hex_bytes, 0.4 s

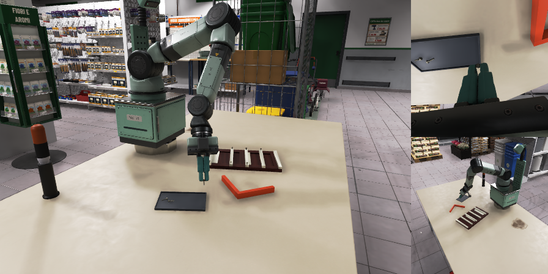R -4 380 743, 5 85 -53, 100 -1 8, 6. Camera 450, 0 32 95, 100 0 0

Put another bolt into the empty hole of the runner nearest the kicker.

94CA0570C905AA1A27FFF
